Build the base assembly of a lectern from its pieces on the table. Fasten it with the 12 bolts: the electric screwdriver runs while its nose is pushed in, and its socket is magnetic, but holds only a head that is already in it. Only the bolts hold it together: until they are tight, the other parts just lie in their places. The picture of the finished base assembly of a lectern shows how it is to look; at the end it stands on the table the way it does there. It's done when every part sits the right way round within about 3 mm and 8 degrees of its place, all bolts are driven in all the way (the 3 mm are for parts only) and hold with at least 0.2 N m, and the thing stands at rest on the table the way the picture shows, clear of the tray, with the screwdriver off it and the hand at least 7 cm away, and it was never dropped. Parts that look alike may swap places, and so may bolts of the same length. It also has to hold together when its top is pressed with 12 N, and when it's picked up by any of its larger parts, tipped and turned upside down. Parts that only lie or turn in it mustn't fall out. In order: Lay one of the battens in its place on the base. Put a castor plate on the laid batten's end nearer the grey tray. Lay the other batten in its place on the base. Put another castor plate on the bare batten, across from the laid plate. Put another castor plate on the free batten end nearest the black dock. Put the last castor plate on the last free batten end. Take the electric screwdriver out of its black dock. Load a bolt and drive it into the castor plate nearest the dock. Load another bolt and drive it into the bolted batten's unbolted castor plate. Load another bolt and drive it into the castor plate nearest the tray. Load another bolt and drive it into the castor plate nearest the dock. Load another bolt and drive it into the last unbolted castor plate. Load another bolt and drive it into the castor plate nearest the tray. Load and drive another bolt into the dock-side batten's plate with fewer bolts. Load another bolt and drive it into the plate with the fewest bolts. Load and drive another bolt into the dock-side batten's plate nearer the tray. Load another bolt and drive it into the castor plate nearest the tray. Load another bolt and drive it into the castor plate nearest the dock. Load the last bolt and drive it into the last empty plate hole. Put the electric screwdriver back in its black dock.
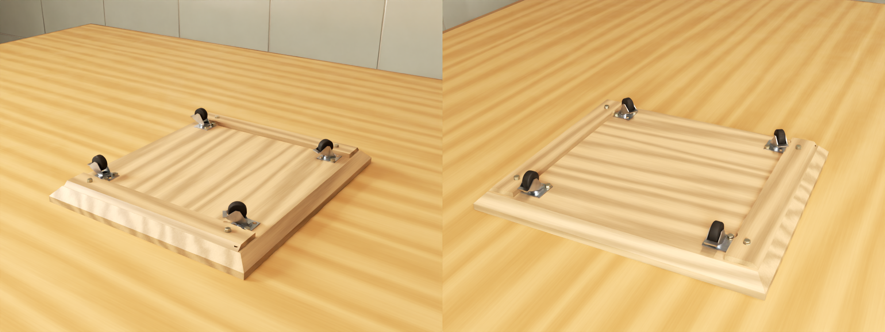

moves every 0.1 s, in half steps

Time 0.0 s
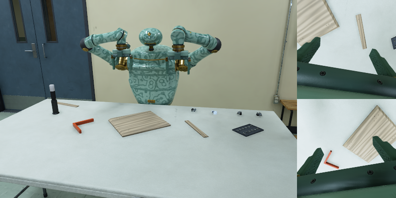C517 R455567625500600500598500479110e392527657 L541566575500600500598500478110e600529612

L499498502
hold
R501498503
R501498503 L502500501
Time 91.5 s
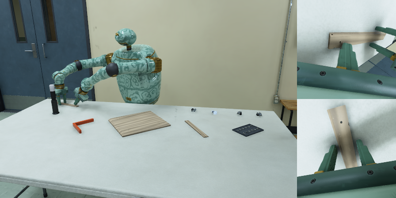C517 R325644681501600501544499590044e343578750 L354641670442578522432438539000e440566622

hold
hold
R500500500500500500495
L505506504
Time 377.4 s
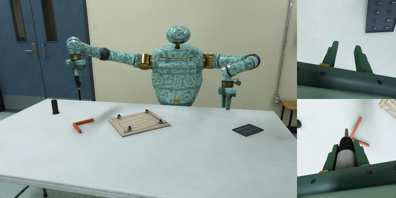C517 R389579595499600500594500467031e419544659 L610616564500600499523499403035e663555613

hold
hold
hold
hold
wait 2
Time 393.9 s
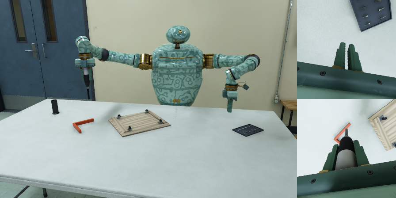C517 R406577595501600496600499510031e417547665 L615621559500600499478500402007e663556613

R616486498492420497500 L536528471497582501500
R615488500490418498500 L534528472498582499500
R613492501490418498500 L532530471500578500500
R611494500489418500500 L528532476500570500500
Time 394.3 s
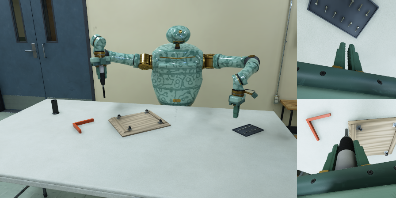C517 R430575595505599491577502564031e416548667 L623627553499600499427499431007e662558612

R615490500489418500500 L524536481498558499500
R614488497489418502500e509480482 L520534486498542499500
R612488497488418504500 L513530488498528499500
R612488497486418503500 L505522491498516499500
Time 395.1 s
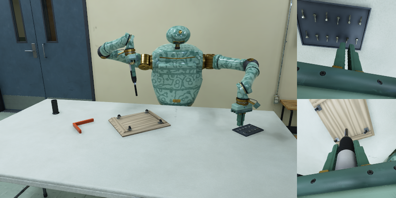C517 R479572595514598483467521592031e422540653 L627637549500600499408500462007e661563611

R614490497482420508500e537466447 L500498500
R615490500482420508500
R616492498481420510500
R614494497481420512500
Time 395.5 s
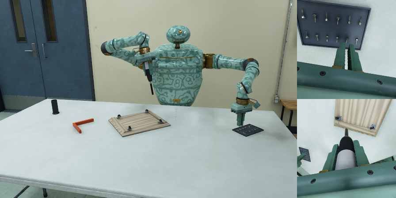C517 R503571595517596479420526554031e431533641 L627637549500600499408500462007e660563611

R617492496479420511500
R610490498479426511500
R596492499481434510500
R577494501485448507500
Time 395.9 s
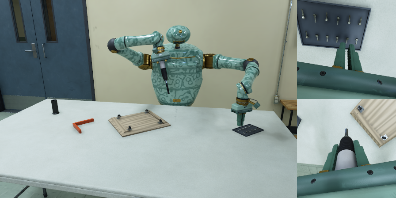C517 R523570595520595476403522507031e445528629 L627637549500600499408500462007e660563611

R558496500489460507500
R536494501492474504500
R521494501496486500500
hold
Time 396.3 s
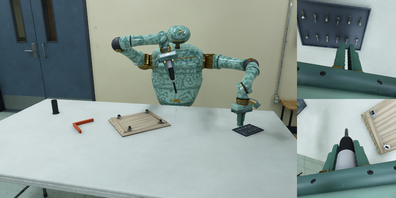C517 R534570595523594475404518480031e451526626 L627637549500600499408500462007e660563611

hold
hold
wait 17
L499500502
L501504503
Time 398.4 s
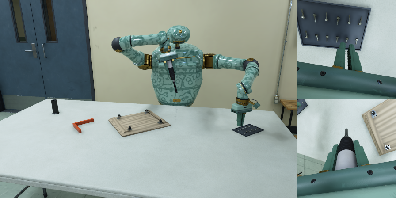C517 R534570595523594475404518480031e451526626 L627637549500600499408500462007e660563611

L500510504
L501512503
L499510502
L499510502
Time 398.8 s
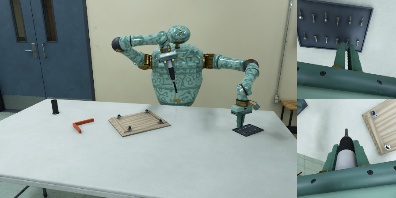C517 R534570595523594475404518480031e451526626 L627640549500600499408500462007e660564611

L500510500
L500508500
L497506501
L499506502
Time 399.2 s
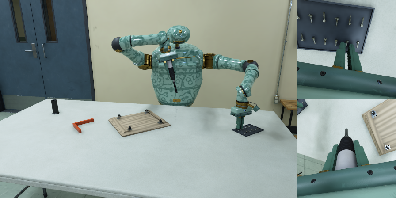C517 R534570595523594475404518480031e451526626 L627642549500600499408500462007e660565610

L499506502
L501504503
L501504503
hold
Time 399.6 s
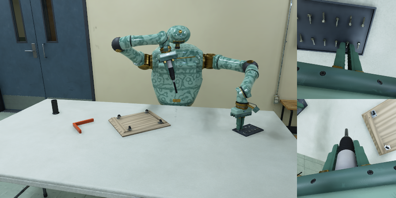C517 R534570595523594475404518480031e451526626 L627643550500600499408500462007e660566610

L500502500
L500504500
L500498500
hold
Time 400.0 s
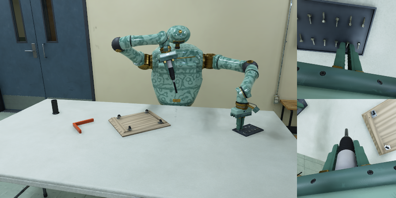C517 R534570595523594475404518480031e451526626 L627643549500600499408500462007e660566610

hold
hold
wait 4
L500498500500500500493
hold
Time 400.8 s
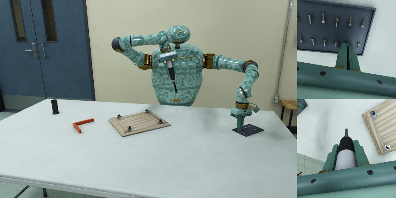C517 R534570595523594475404518480031e451526626 L627643549500600499408500462002e660566610

hold
hold
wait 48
R502498501501500498500 L499496502
R503500497501500496500 L499492502
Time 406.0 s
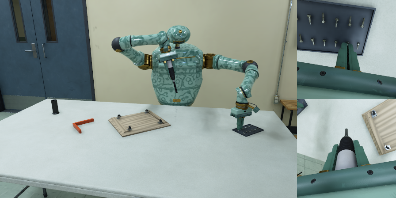C517 R534570595524594475404519480031e451527625 L627643549500600499408500462001e660566610

R507504492505498493500 L497482503499502502500
R509506486508498490500 L492474505499508504500
R513508481510496485500 L484466509496520505500
R518510475513496481500 L473458516493532508500
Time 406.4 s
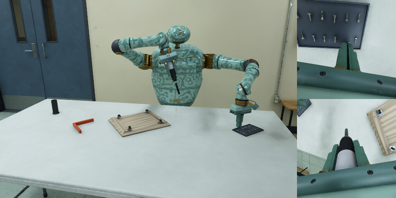C517 R536571592529593479405525479031e451531623 L626639550498600498406498466001e661563612

R519512471515496478500 L459454523487544512500
R520512469517496477500 L448454532483558517500
R520512469517494477500 L439458539480568520500
R520514469517494477500 L432462541477574521500
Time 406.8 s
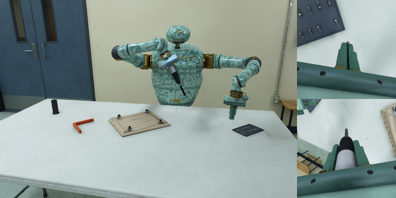C517 R541574585546589494413544481031e451540619 L614629556484598489402485510001e668561617

R519514471517496478500 L426468545475576523500
R519514471517496478500 L421472547472576524500
R522512476514496480500 L417474550469574525500
R518514479512496485500 L417476552467574526500
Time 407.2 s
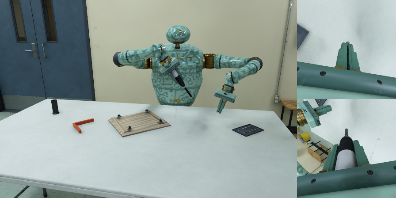C517 R545577579558581506420558484031e454549614 L600623564464592484421480558001e672563622

R516514487508498490500 L417476552464570527500e512510513
R517512494505498491500 L422474550464564527500
R514512497 L430474545468554524500
R510510502501500498500 L444476537473542520500
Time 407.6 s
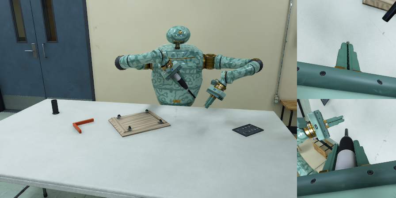C517 R549581576564576512425565486031e457554612 L581617575439578485466492594001e674565624

R507506505 L460480528480530514500
R505502504 L474488518488520508500
L485494512493510506500
hold
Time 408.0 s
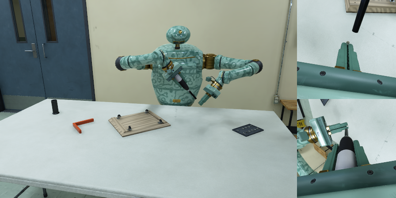C517 R550583577564576512425565486031e457554612 L575615579432572487482500598001e673567624

R499498502
L502498501
hold
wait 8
R500500500
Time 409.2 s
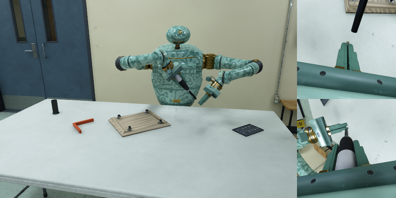C517 R550583577564576512425565486031e457555612 L575614579431571487482500598001e674567624

R501504498
R500506496
R501506496
R504506500
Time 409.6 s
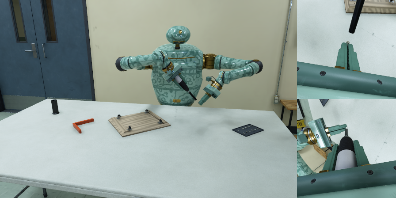C517 R550584576564576512425565486031e458555611 L575614579431571487482500598001e674567624

R508506501
R508506501
R508506501
R506508502
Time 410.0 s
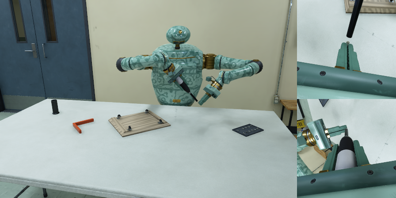C517 R552586575564576512425565486031e459556611 L575614579431571487482500598001e674567624

R505506504
R505506504 L499498502
R506504502
R506502502
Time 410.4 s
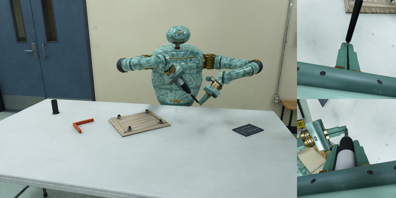C517 R553588576564576512425565486031e459557610 L575614580431571487482500598001e674567624

hold
R501500503
R503502503
R499498502
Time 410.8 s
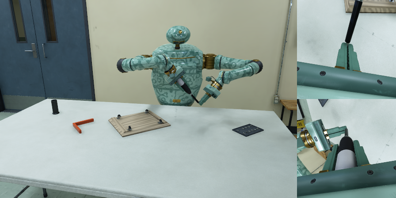C517 R553588576564576512425565486031e460557610 L575615580431572487482500598001e674567624

L499496502
R499496502
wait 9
R501498503
hold
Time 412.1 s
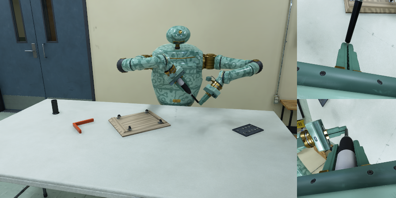C517 R553588576564576512425565486031e460557610 L575614580431572487482500598001e674567624

R503498503
hold
R501496503
hold
R499498502
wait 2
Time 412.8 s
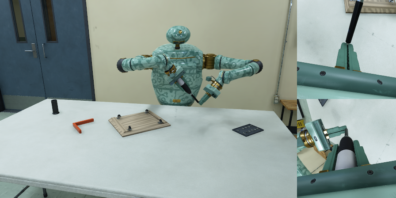C517 R553588576564576512425565486031e460557610 L575614580431571487482500598001e674567624

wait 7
R502500501
R504502501
R506504502
R508504503
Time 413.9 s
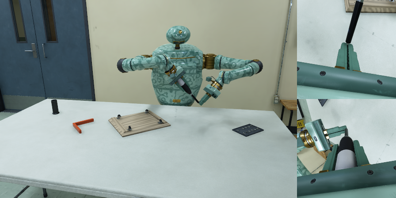C517 R554589576564576512425565486031e460557610 L575615580432572487482500598001e674567624

R508506503
R508506503
R508508503
R509508503
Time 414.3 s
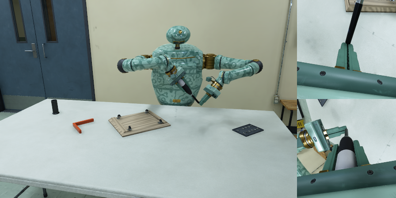C517 R555589576564576512425565486031e460558610 L575615580432572487482500598001e674567624

hold
hold
hold
hold
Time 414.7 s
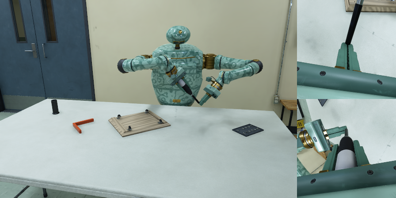C517 R555590576564576512425565486031e461558610 L575615580432572487482500598001e674567624

hold
hold
hold
hold
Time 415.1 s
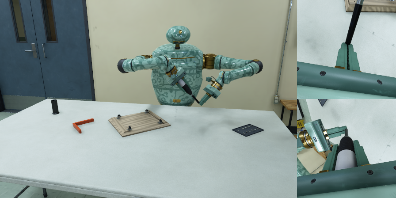C517 R555590576564576512425565486031e461558610 L575615580432572487482500598001e674567624

hold
hold
hold
R504502501
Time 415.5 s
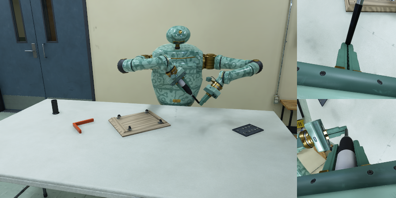C517 R555590576564576512425565486031e461558610 L575615580432572487482500598001e674567624

R502500501 L496494500499500502514
R502500501 L496494500499500502511
R499498502
L499498502
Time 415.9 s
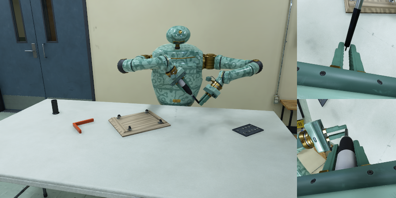C517 R555590576564576512425565486031e460558610 L575614579431572487482500598012e674567624

hold
hold
hold
hold
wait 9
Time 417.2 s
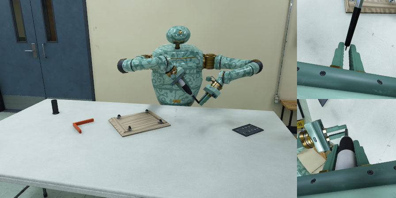C517 R555590576564576512425565486031e460558610 L575614580431572487482500598012e674567624

hold
hold
hold
hold
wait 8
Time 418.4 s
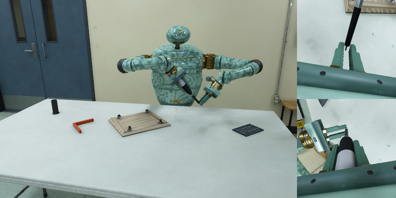C517 R555590576564576512425565486031e460558610 L575614580431572487482500598012e674567624

hold
hold
hold
hold
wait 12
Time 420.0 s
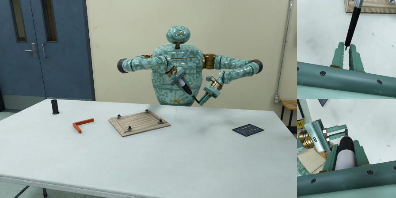C517 R555590576564576512425565486031e460558610 L575614580431572487482500598012e674567624

hold
hold
hold
hold
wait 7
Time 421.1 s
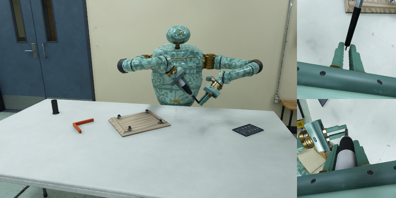C517 R555590576564576512425565486031e460558610 L575614580431572487482500598012e674567624

hold
hold
hold
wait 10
R496494500 L506494502
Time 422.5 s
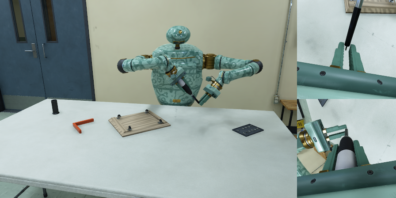C517 R555590576564576512425565486031e460558610 L575614580431572487482500598012e674567624

R491488501 L512490502
R480484501499500502500 L522486499503496497500
R464484504500500504500 L531486497508490495500
R445484505499500508500 L544492491514480492500
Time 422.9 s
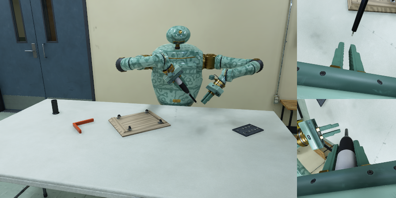C517 R549587576562577512424563486031e458556611 L581612579434574487476496597012e676565627

R429488508498500510500 L553500483521468489500
R410494512497500514500 L564510472528456481500
R398500516498500518500 L569522464534446476497
R389504517497500520500 L573530459536436477506
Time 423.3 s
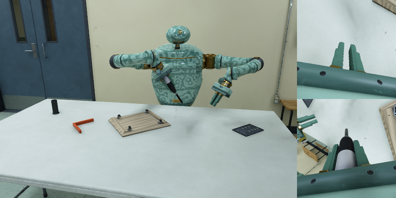C517 R532586578555583510418555485031e447552618 L593614574447583484449483584012e677563629

R385506517496500522500 L576532456537430475500
R383508516498500523500 L576532456537428475500e484484479
R386508515498498523500 L575532458532426476500
R384506515496498522500 L577532458528424476500
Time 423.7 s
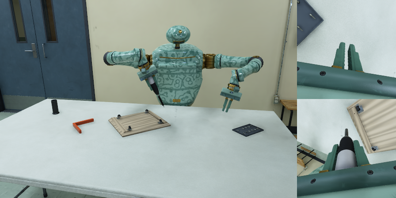C517 R505589581539592507410539483031e436549628 L611622563472595486408478533008e674561625

R383504516496500522500 L577534460528422476500
R382506518499500521500 L570534460525424477500
R383508516498500523500 L565534462521428478500
R383506516496500522500 L554534469516438480500
